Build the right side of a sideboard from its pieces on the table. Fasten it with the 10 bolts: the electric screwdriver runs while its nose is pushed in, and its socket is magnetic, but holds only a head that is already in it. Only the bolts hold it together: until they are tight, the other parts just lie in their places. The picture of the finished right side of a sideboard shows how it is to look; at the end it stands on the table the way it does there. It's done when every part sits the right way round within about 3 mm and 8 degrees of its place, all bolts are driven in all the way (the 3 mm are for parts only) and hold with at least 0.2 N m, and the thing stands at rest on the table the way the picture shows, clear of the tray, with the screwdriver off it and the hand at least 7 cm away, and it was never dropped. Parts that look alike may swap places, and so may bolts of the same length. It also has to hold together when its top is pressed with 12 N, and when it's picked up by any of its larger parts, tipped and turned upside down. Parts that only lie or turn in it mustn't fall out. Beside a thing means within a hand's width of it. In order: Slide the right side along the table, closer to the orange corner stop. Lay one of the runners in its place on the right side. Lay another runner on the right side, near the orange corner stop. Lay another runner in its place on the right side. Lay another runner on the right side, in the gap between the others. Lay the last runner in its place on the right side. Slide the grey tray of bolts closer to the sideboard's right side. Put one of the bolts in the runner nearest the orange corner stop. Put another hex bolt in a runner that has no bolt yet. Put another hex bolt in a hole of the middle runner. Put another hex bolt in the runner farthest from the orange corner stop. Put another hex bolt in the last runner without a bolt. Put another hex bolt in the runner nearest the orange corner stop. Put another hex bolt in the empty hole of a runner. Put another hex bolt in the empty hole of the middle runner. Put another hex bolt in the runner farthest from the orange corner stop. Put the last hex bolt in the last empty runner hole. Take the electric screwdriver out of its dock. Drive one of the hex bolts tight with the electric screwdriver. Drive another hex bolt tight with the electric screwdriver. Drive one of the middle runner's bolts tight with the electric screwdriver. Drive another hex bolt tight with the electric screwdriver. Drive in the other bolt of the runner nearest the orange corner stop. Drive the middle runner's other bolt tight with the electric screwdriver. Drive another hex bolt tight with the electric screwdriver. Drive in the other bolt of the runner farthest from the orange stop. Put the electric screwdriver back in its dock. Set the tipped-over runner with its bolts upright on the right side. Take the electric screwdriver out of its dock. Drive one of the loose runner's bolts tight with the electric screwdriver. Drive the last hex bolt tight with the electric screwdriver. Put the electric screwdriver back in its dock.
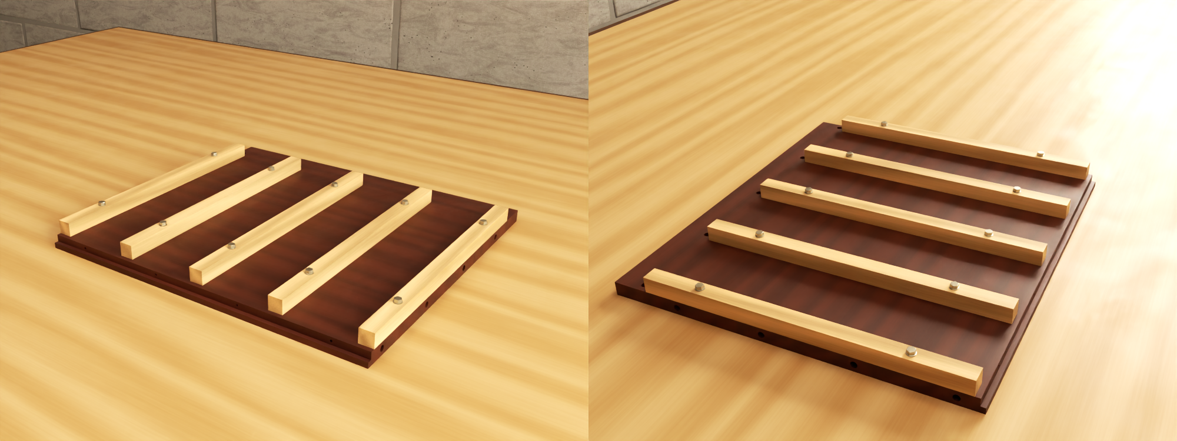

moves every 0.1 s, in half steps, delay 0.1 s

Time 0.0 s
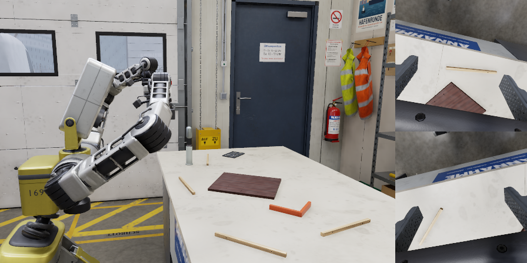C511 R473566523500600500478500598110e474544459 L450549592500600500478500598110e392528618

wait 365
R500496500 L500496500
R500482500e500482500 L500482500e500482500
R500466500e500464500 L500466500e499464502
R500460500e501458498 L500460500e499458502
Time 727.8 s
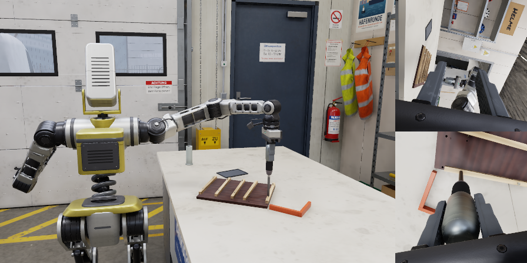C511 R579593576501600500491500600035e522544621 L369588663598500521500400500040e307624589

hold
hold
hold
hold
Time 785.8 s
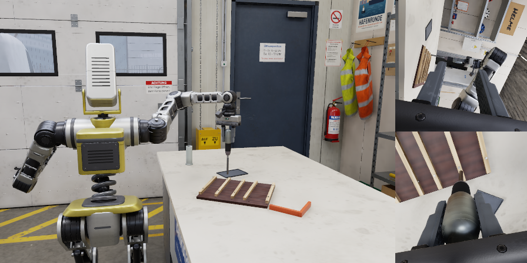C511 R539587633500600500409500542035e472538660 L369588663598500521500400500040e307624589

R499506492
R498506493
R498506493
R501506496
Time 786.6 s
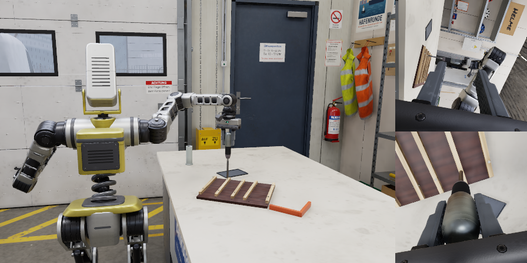C511 R539590631500600500409500542035e473539660 L369588663598500521500400500040e307624589

R500502500
R500502500
hold
R498502499
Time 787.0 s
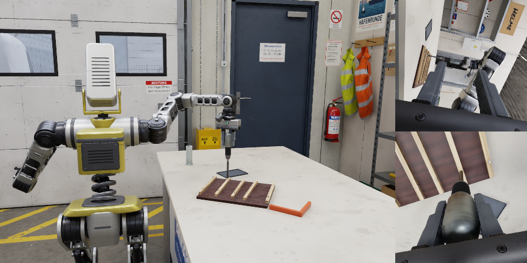C511 R539591631500600500409500542035e473539661 L369588663598500521500400500040e307624589

hold
R500498500
hold
hold
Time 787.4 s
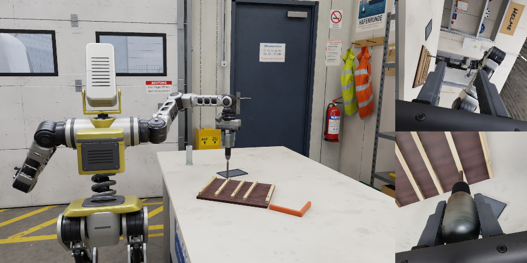C511 R539591631500600500409500542035e473539661 L369588663598500521500400500040e307624589

hold
hold
hold
hold
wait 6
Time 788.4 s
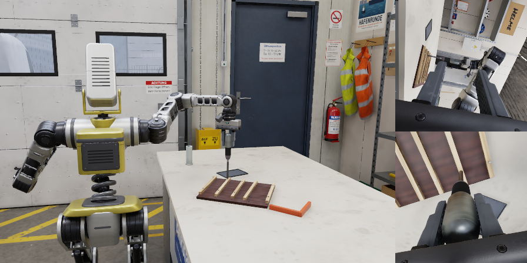C511 R539591631500600500409500542035e473539661 L369588663598500521500400500040e307624589

hold
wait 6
R499502502
R499506502
R500508500
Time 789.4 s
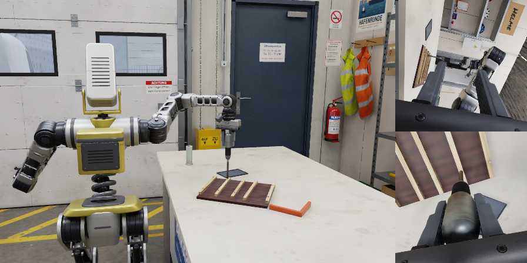C511 R539591631500600500409500542035e473539661 L369588663598500521500400500040e307624589

R500508500
R500508500
hold
R500508500
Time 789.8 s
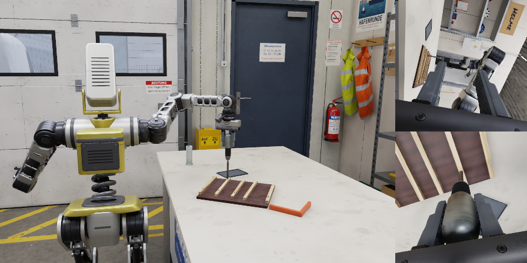C511 R539592631500600500409500542035e473540661 L369588663598500521500400500040e307624589

hold
R500508500
hold
R500508500
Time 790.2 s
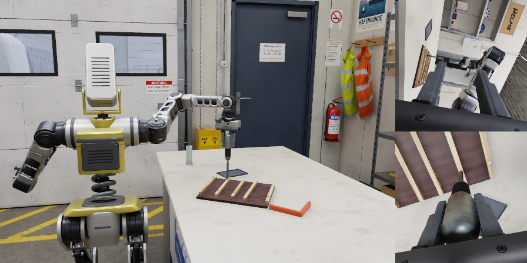C511 R539592631500600500409500542035e473540661 L369588663598500521500400500040e307624589

hold
hold
hold
hold
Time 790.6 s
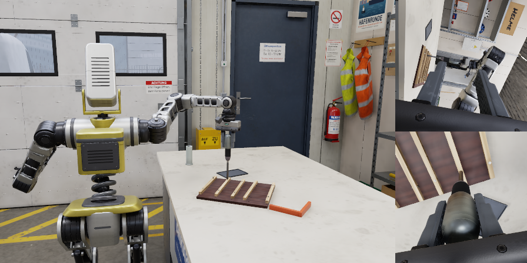C511 R539593631500600500409500542035e473540661 L369588663598500521500400500040e307624589

hold
Re504524508
hold
R502508501
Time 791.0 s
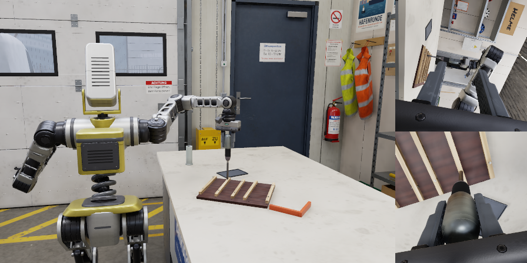C511 R539593631500600500409500542035e474542661 L369588663598500521500400500040e307624589

hold
R500508500
hold
hold
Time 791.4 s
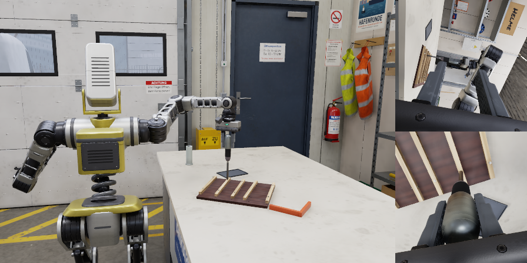C511 R539593631500600500409500542035e474543662 L369588663598500521500400500040e307624589

hold
R500508500
hold
hold
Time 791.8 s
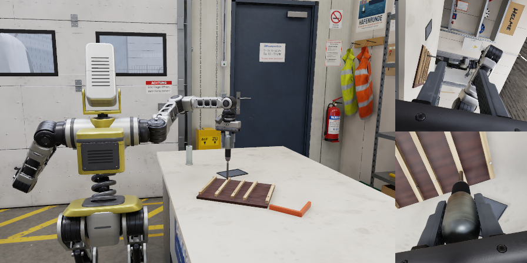C511 R539593631500600500409500542035e474543662 L369588663598500521500400500040e307624589

R502508501
hold
R500508500
R500508500
